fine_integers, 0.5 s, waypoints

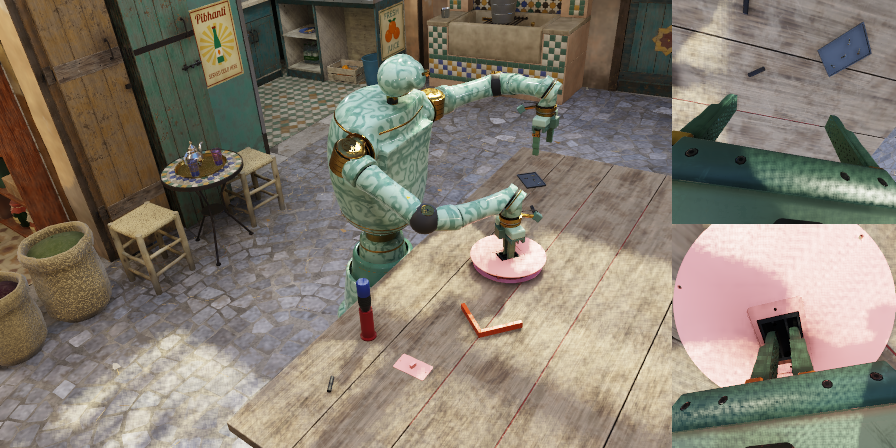R 530 -10 39, 0 1 -100, 81 -59 0, 15. L 454 399 235, 0 0 -100, 0 100 0, 110. Base. Camera 1156 -1445 1173, -59 61 -54, 76 64 -11
52980,-1024,3948,-27969,-14183,-118,1515,45365,39921,23529,-43,31412,6,11000,0,0,0

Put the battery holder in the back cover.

52933,-1034,3612,-27976,-14184,-110,3015,45377,39941,23515,-35,31407,7,11000,-1,6,0
